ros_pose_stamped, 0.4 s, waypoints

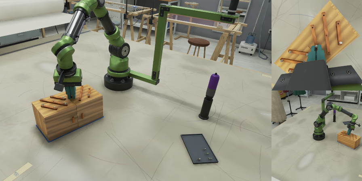R 391 41 894, -22 -17 -96, -63 78 0, 6. Camera 879 607 1348, -75 -42 -51, -52 85 6
pose: {position: {x: 0.3915, y: 0.0406, z: 0.8938}, orientation: {x: 0.331, y: -0.933, z: 0.046, w: 0.132}}
gripper: {position: 0.0060}

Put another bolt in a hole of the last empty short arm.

pose: {position: {x: 0.3915, y: 0.0408, z: 0.8937}, orientation: {x: 0.332, y: -0.933, z: 0.047, w: 0.129}}
gripper: {position: 0.0200}
